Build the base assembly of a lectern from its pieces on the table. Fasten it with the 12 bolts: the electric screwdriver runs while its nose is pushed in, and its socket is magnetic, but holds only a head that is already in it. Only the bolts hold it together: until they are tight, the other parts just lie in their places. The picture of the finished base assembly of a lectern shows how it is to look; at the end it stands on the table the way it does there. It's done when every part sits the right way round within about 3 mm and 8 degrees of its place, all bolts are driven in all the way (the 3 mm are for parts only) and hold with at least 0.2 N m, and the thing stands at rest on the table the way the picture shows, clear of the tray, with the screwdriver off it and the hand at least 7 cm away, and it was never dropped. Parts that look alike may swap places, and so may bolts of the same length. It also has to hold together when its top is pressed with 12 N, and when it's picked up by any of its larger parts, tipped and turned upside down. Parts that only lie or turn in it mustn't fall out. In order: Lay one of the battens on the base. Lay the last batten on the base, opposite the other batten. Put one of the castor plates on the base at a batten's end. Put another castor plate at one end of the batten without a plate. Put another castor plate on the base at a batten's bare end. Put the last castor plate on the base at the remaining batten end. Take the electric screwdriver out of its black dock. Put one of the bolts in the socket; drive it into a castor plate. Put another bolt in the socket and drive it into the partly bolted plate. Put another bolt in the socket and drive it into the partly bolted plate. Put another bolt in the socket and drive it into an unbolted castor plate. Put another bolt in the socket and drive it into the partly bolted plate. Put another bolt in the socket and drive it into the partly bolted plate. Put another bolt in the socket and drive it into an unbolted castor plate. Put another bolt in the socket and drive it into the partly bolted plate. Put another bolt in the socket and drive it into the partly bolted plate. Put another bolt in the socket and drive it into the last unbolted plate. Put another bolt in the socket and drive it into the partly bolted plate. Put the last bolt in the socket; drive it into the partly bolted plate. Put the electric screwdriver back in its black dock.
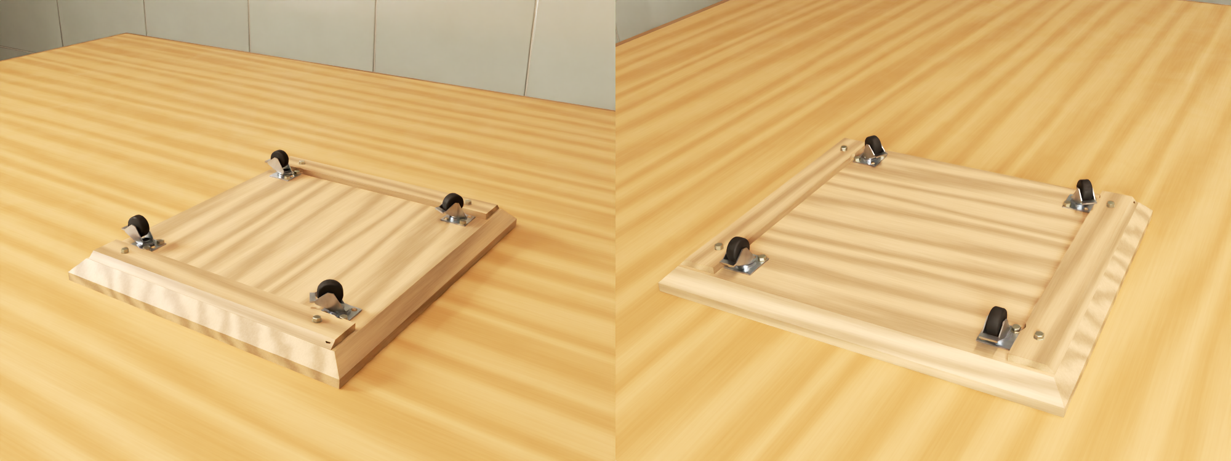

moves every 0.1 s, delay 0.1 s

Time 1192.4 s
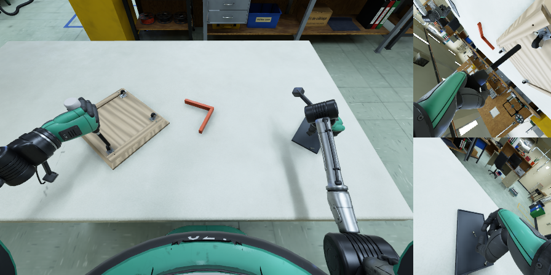C557 R599634342507600503595492531002t518534606i518559608m506544574r490540566l478539560e569600247 L413592337474508596405483476000t535436602i520462567m505463567r491467562l478468560e380561207 E500552

R500500500499515500500e503496515 Lm500492494
hold
R500499500500502500500 Ll500490488
hold
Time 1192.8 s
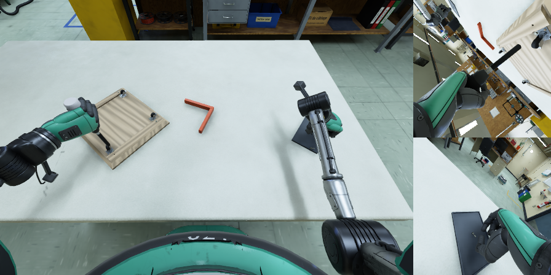C557 R599634342508600502598492517002t518534606i518559608m506544574r490540566l478539560e570598251 L413592337474508596405483475000t535436602i520462567m505463567r491467562l478468560e380560207 E500552

hold
Lr498491494
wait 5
Li500493489
Lr499491493
R500501500500501500500
R500503501500504500500
